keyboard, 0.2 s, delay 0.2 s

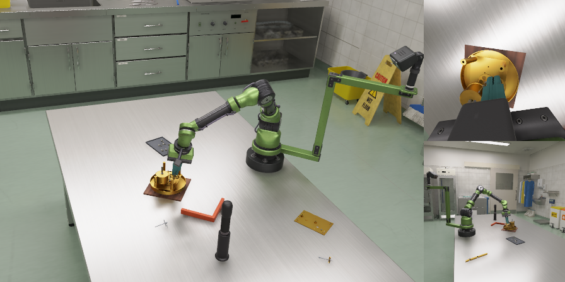R -80 1003 1499, -19 96 20, 98 17 9, 1. Camera 1079, 3 50 87, 100 -7 0

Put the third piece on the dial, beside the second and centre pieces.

> a1 s1 i2 l1 x1
